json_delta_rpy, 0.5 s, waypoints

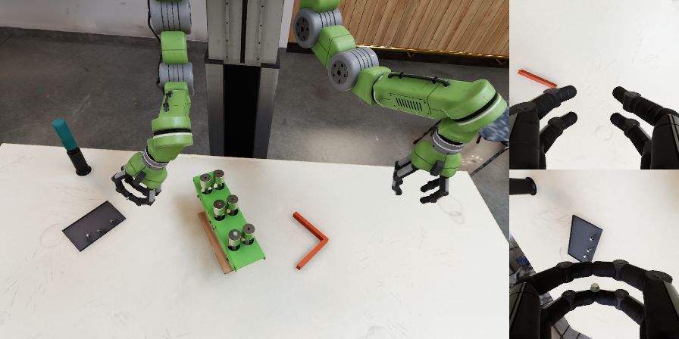R 489 -260 924, 4 -52 -85, 30 82 -49, 0, tips 18 -6 129, 18 5 129, -18 8 130, -18 -7 130. L 499 442 1019, 0 0 -100, 35 94 0, 42, tips 18 29 147, 18 -29 147, -18 -29 146, -18 29 147. Base. Camera 970 25 1591, -66 4 -75, -2 100 7

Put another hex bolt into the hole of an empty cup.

{"right": {"position": {"x": 27.3, "y": 64.6, "z": 38.1}, "rotation": {"roll": -12.0, "pitch": 20.3, "yaw": 39.6}, "thumb": {"thumb_x": 0.0, "thumb_y": 6.1, "thumb_z": -3.8}, "index": {"index_x": 0.0, "index_y": -10.5, "index_z": -7.0}, "middle": {"middle_x": 0.0, "middle_y": -12.5, "middle_z": -8.0}, "ring": {"ring_x": 0.0, "ring_y": 12.3, "ring_z": -8.0}}, "left": {"position": {"x": 0.1, "y": -0.1, "z": 0.0}, "thumb": {"thumb_x": 0.0, "thumb_y": -0.8, "thumb_z": 0.3}, "index": {"index_x": 0.0, "index_y": 0.4, "index_z": 0.1}, "middle": {"middle_x": 0.0, "middle_y": -0.5, "middle_z": 0.0}, "ring": {"ring_x": 0.0, "ring_y": 0.7, "ring_z": 0.0}}, "base": {"forward": 0.2, "left": 0.0, "turn_left": 0.0}}
